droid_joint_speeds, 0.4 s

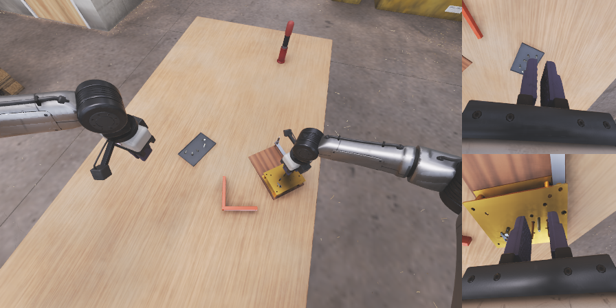R joints 84 41 -111 100 80 -66 -146, 505 -215 78, 0 0 -100, 46 -89 0, 25. L joints 119 51 -124 119 101 -72 42, 448 249 278, 0 0 -100, 34 94 0, 9. Torso joints 335. Base. Head 2 62. Camera 224 2 705, 47 2 -88, 3 -100 0

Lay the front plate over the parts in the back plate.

[-0.01, -0.01, 0.00, -0.01, 0.00, 0.00, 0.00, 1.00, -0.01, 0.00, 0.00, 0.00, -0.01, 0.01, 0.00, 0.90, 0.000, 0.000, 0.000, 0.000, 0.00, 0.00]
